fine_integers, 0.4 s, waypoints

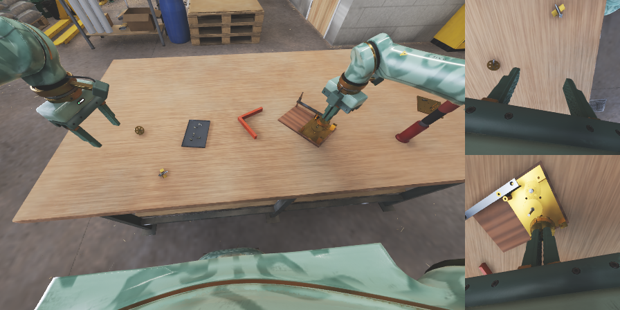R 563 -387 112, 7 -4 -100, -93 -37 -5, 5. L 489 320 183, 0 0 -100, -95 32 0, 70. Base. Camera 173 -6 510, 54 -5 -84, -9 -100 0
56289,-38722,11230,-25979,17546,-1281,513,48949,32019,18257,-18359,25489,1,7008,0,0,0

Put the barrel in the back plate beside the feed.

56492,-38530,8206,-25970,17602,-1235,0,48950,32042,18245,-18362,25490,2,7008,0,8,0
